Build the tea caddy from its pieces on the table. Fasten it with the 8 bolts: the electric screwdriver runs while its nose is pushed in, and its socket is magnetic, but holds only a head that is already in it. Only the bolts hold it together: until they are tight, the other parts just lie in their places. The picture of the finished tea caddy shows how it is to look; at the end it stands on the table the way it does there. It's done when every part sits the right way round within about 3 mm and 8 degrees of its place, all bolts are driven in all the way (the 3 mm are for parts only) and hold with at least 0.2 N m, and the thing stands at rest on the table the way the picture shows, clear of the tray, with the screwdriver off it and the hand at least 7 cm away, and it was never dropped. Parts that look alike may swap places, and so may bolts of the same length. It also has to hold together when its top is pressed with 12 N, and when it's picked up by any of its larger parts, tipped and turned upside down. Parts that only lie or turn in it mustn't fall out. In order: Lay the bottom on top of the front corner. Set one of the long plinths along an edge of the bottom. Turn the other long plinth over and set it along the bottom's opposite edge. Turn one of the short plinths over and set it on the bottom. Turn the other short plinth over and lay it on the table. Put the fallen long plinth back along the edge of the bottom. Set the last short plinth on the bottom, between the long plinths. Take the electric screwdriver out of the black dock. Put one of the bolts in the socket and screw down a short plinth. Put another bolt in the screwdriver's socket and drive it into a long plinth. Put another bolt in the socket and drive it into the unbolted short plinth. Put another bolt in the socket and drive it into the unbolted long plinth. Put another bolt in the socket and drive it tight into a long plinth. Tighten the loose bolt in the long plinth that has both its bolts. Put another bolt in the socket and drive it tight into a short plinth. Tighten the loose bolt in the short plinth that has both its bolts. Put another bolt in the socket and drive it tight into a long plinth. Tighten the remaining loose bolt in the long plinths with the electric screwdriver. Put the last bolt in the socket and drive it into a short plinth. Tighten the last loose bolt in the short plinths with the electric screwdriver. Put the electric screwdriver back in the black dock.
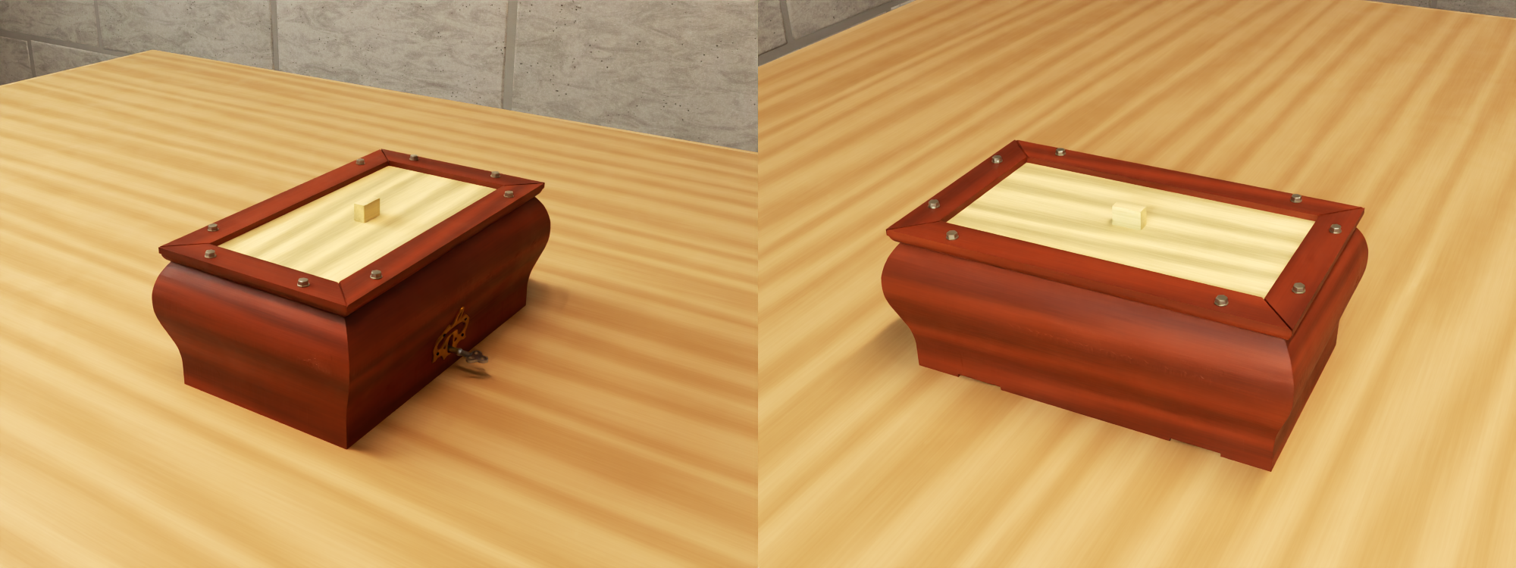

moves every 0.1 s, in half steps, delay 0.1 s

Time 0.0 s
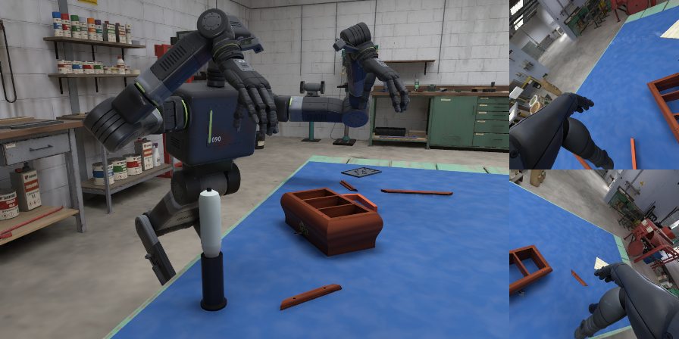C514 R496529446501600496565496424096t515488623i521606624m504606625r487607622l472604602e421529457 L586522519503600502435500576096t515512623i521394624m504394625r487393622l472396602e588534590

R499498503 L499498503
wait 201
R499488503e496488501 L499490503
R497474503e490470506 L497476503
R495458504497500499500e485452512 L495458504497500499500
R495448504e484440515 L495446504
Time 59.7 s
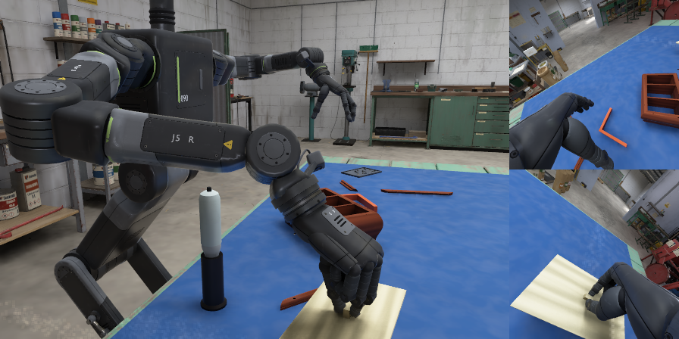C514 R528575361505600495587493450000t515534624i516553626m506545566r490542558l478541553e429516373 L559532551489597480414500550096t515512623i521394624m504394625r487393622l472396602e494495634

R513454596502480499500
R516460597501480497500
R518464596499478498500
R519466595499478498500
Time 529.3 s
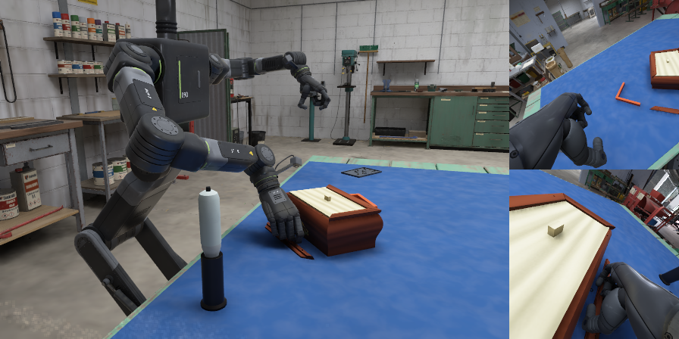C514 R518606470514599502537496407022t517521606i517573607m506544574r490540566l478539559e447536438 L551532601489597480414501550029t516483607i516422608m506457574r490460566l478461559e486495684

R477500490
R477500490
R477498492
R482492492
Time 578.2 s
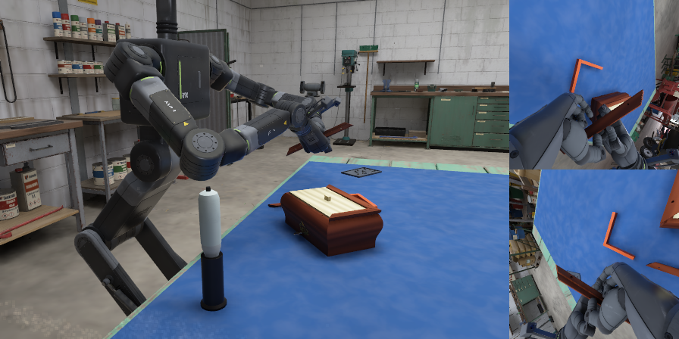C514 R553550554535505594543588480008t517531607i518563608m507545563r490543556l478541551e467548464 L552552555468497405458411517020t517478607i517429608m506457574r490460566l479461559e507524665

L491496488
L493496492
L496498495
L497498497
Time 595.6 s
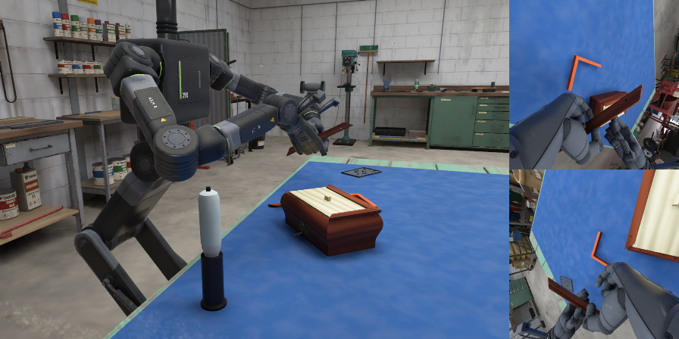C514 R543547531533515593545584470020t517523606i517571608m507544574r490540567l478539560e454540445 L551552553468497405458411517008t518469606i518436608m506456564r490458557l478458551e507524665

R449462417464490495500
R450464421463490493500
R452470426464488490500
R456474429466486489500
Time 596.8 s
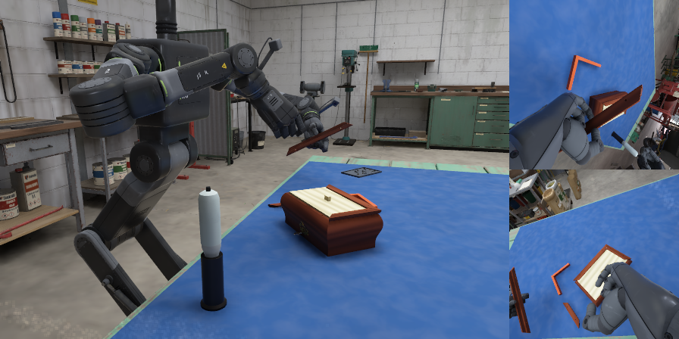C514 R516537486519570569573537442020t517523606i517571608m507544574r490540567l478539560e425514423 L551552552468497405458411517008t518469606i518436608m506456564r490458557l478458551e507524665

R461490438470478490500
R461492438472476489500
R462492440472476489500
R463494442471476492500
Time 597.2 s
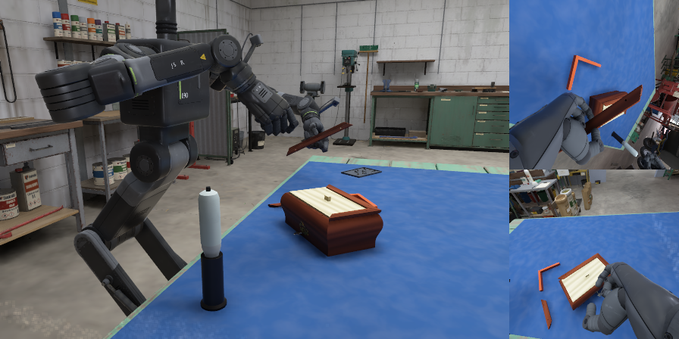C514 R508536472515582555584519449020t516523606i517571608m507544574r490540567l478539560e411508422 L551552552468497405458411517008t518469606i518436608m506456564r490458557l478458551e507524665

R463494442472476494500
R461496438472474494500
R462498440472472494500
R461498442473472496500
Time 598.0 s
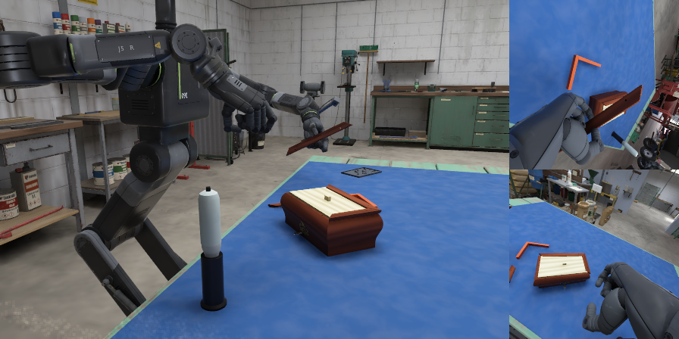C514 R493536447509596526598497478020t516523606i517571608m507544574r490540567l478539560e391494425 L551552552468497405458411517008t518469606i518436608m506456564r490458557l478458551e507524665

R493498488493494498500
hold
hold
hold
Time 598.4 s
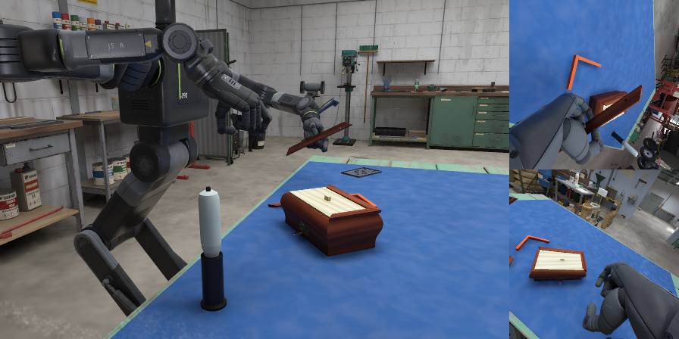C514 R492536445508597523598496482020t517523606i517571608m507544574r490540567l478539560e389493426 L551552552468497405458411517008t518469606i518436608m506456564r490458557l478458551e507524665

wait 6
Lt499496499
hold
hold
hold
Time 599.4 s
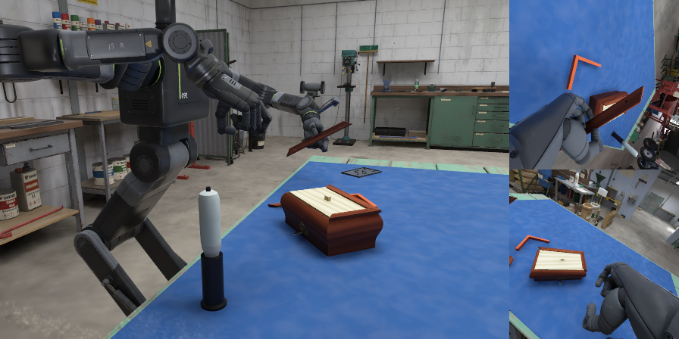C514 R492536445508597523598496482020t517523606i517571608m507544574r490540567l478539560e389493426 L551552552468497405458411517008t517469606i518436608m506456564r490458557l478458551e507524665

hold
hold
Lt501496498
hold
hold
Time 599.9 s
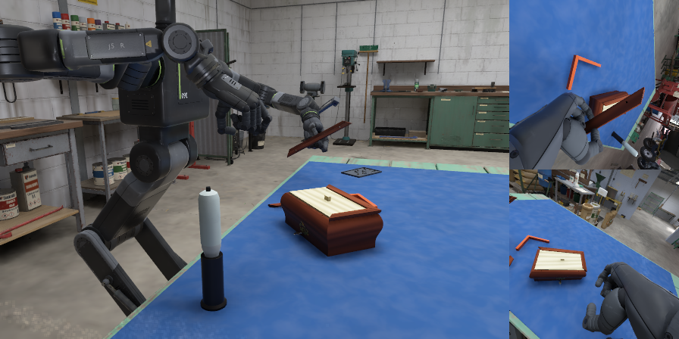C514 R492536445508597523598496482020t517523606i517571608m507544574r490540567l478539560e389493426 L551552552468497405458411517007t517468606i518436608m506456564r490458557l478458551e507524665

hold
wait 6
Lt501497499
hold
hold
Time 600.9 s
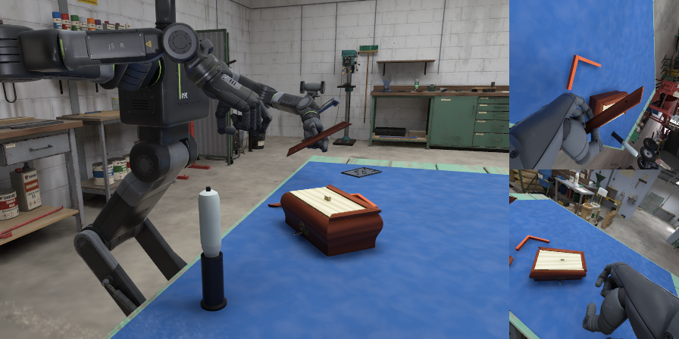C514 R492536445508597523598496482020t517523606i517571608m507544574r490540567l478539560e389493426 L551552552468497405458411517007t517468606i518436608m506456564r490458557l478458551e507524665

hold
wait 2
L499498498500502500500
L498500494502506499500
L494500490504510500500
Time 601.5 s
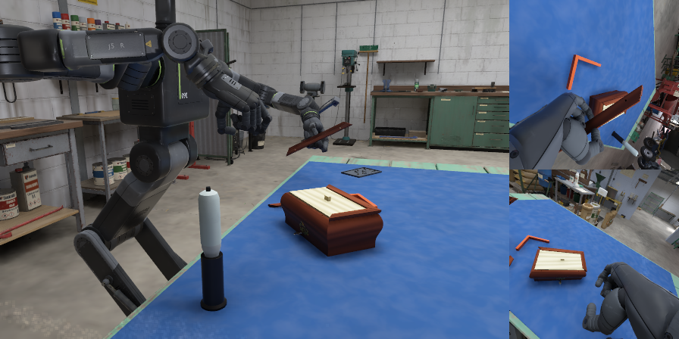C514 R492536445508597523598496482020t517523606i517571608m507544574r490540567l478539560e389493426 L550552552466498406458411517008t518469606i518436608m506456564r490458557l478458551e508524664

L490500485506514500500e519496482
L487500482508520499500
L484500476509526496500e531494469
L483502472513530495500
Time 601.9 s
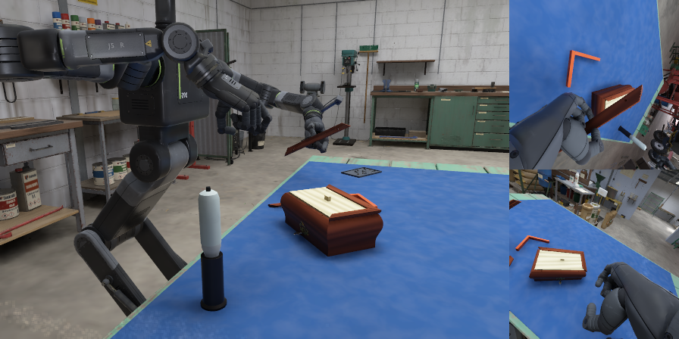C514 R492536445508597523598496482020t517523606i517571608m507544574r490540567l478539560e389493426 L548552548454503411460410518008t518469606i518436607m506456564r490458557l478458551e512524660

L479502467515536494500e542490454
L474502467516542492500
L471502464517550489500e553480431
L469504463520560486500e558472416
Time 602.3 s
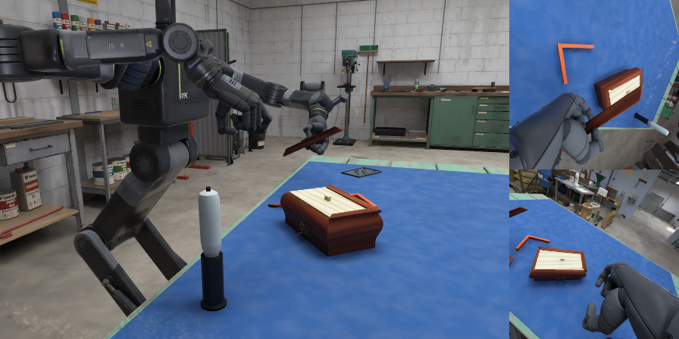C514 R492536445508597523598496482020t516523606i517571608m507544574r490540567l478539560e389493426 L542553540431515429460410520008t518469606i518436607m506456564r490458557l478458551e521522648

L469502463521566481500e560462404
L467504463519572478500e554460394
L466504466517578472500e546454386
L467504470516586468500e537450379
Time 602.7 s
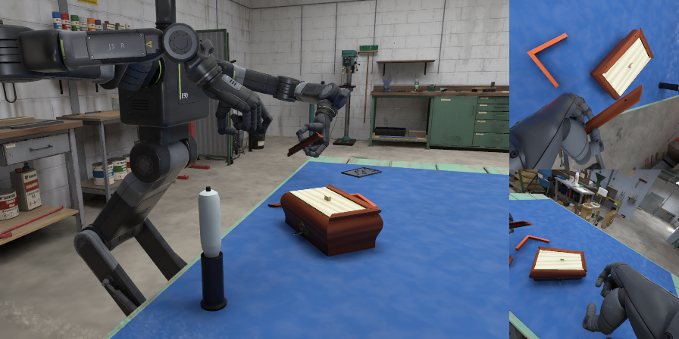C514 R492536444508597523598496482020t517523606i517571608m507544574r490540567l478539560e389493426 L534554533410535474459414528008t518469606i518436607m506456564r490458557l478458551e532514628

L468506472510594464500e528448378
L473506474503600463500e516446385
L474504478496602461500e506448397
L479502480489604461500e498450415
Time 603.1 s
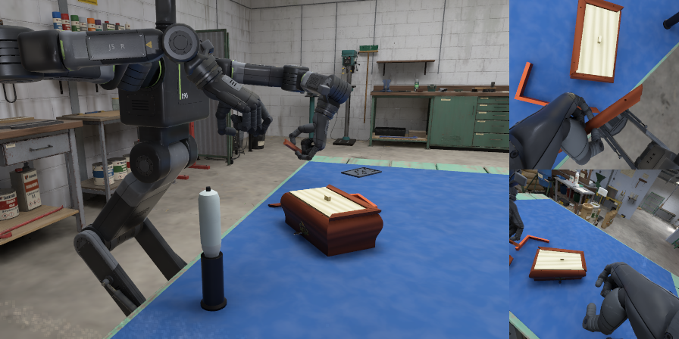C514 R492536444508597523598496482020t516523606i517571608m507544574r490540567l478539560e389493426 L527556527426557535465423553008t518469606i518436607m506456564r490458557l478458551e536503604

R498498505 L484504485484604463500e495458436
L488506485477604468500e495462455
L492502486473598474500e497468475
L498500488471594481500e498474490
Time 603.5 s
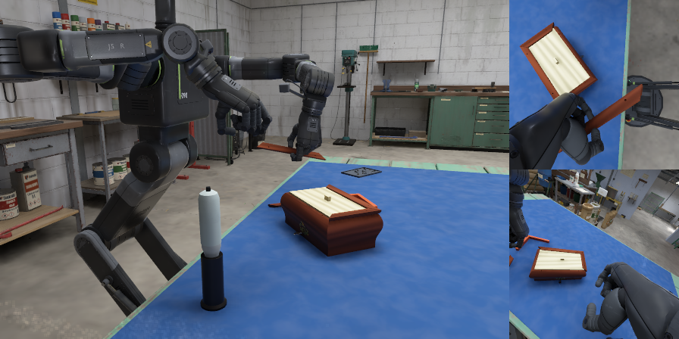C514 R492536445508597523598496482020t517523606i517571608m507544574r490540567l478539560e389494426 L524558525478576561498437578008t518469606i518436607m506456564r490458557l478458551e535495594

L502496489469588486500e498482501
Re500498500 L503498490471580492500
L505496490473572497500e502498512
L506498493478564500500
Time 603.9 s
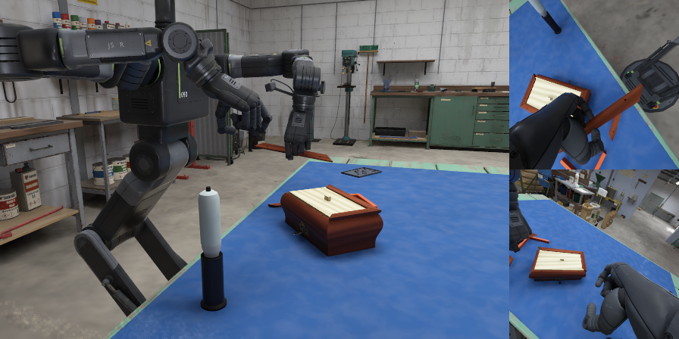C514 R492536445508597523598496482020t517523606i517571608m507544574r490540567l478539560e390494426 L525558524516587546541452578008t518469606i518436607m506456564r490458557l478458551e535494595

L509488490479558502500e501496508
L508492493482552503500
L509492495484546504500e500502504
L507494495487542505500
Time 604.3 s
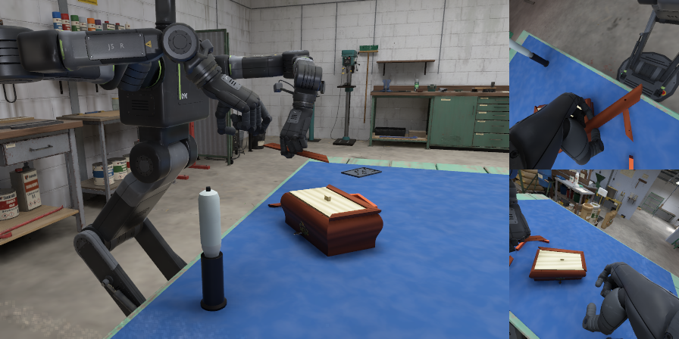C514 R492536445508597523598496482020t517523606i517571608m507544574r490540567l478539560e389493426 L528557522529592525568462562008t518469606i518436607m506456564r490458557l478458551e536494597

L509492495490538506500e499500498
L507494495491532505500
L507490495491528504500
L505492496493524505500t500496499e500500494
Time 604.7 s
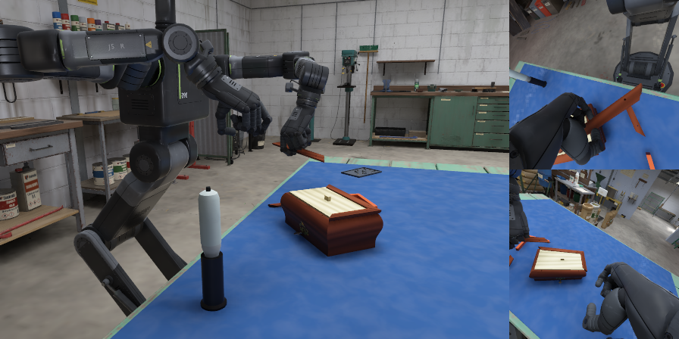C514 R492536444508597523598496482020t517523606i517571608m507544574r490540567l478539560e389493426 L530556521530595512583468547008t518469606i518436607m506456564r490458557l478458551e536495597

L506494498495520504500
L504494499497516503500
L502496499496512501500
L501498502498508501500
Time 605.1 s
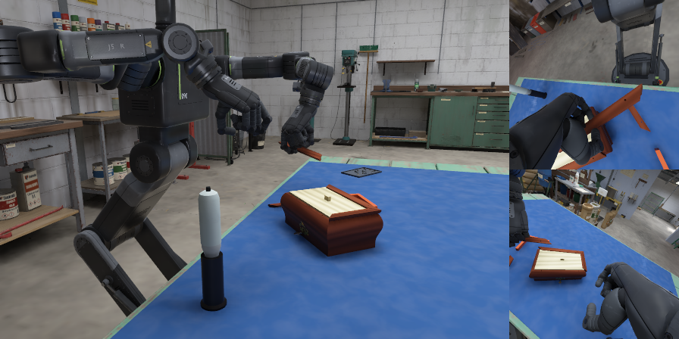C514 R492536445508597523598496482020t517523606i517571608m507544574r490540567l478539560e389494426 L531555520529596505588471537007t517468606i518436607m506456564r490458557l478458551e536495596

L499498503
hold
hold
hold
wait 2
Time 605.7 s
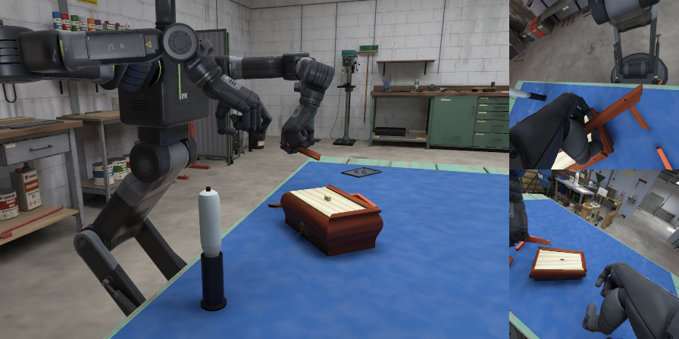C514 R492536445508597523598496482020t517523606i517571608m507544574r490540567l478539560e389494426 L531555520529596505589472536007t517468606i518436607m506456564r490458557l478458551e536495596

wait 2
B501496500
B504486499
B508473498
B512462497
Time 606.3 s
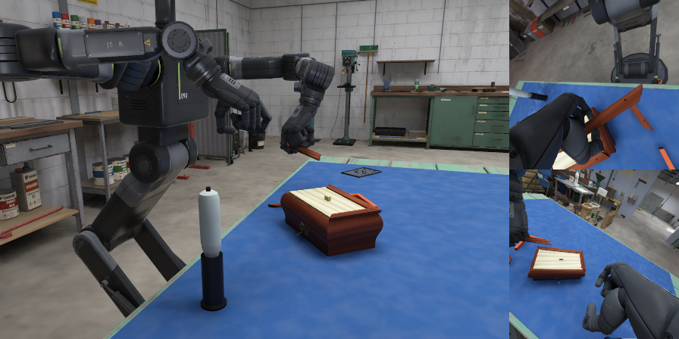C514 R491535440508597522598496481020t517523606i517571608m507544574r490540567l478539560e389493420 L530555516529596504589472536007t517468606i518436607m506456564r490458557l478458551e535495590

B514454496
B516449496
B516448496
Lt500496498 B515452497
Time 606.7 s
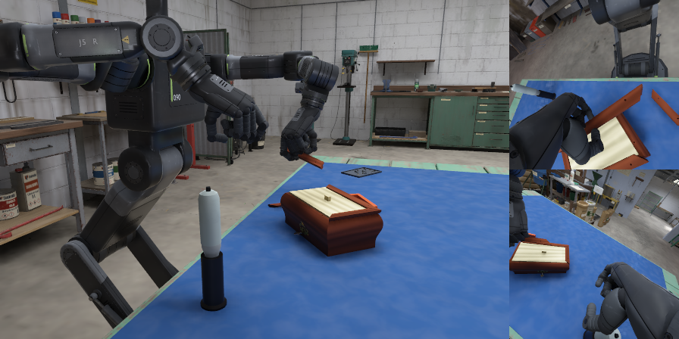C514 R488536415509597523598496480020t517523606i517571608m507544574r490540567l478539560e386493399 L529555490529596505589471534007t517468606i518436607m506456564r490458557l478458551e535495567

B512458497
B510468498
B506479498
hold
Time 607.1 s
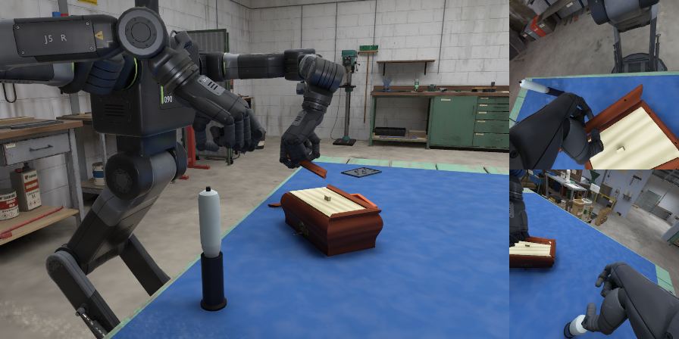C514 R487536399509597523598496479020t516523606i517571608m507544574r490540567l478539560e384494384 L527555474529596505590471534007t517468606i518436607m506456564r490458557l478458551e534495551

hold
hold
hold
hold
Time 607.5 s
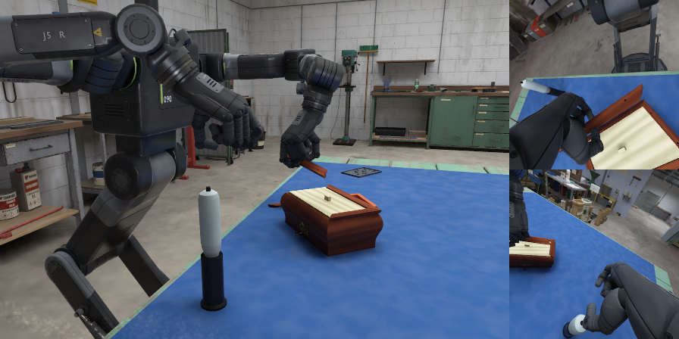C514 R487536401509597522598496480020t517523606i517571608m507544574r490540567l478539560e384494384 L528555476529596504590472534007t517468606i518436607m506456564r490458557l478458551e534495551

hold
hold
hold
hold
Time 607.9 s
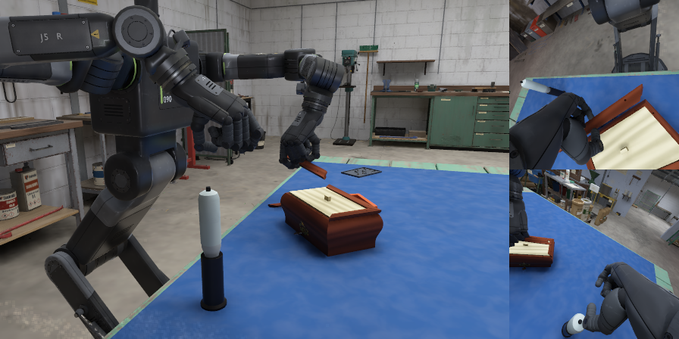C514 R486536400509597523598496479020t517523606i517571608m507544574r490540567l478539560e384494383 L527555474529596504590472534007t517468606i518436607m506456564r490458557l478458551e534495550

hold
hold
hold
hold
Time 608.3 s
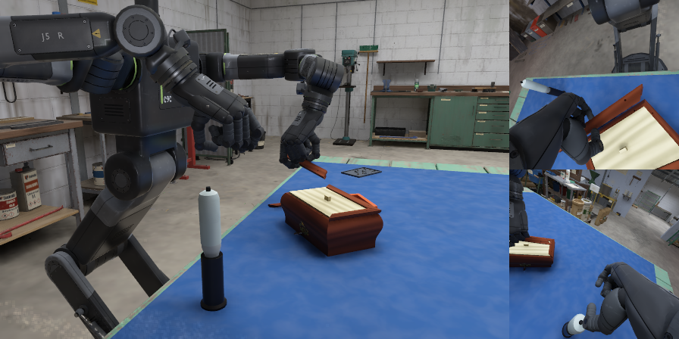C514 R486536400509597523598496480020t517523606i517571608m507544574r490540567l478539560e384494383 L527555475529596504590472534007t517468606i518436607m506456564r490458557l478458551e534495550

hold
L500500504499500503500
L501502504497500508500
L501510504494500513500
L504516505491500521500
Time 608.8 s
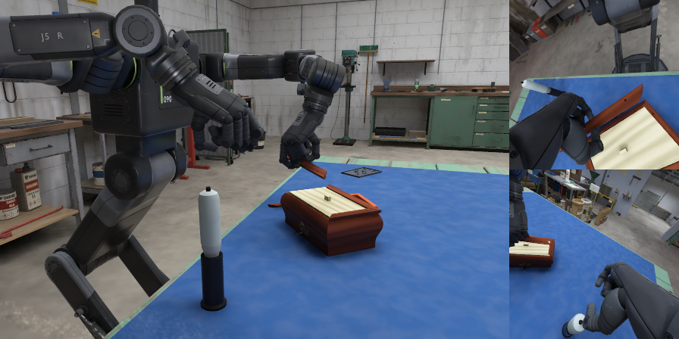C514 R486536400509597522598496479020t517523606i517571608m507544574r490540567l478539560e384494383 L527555475525597503591475534007t517468606i518436607m506456564r490458557l478458551e534497551

L504526505493500520500
L501536504
L498548501500500496500
L496556501506498483500
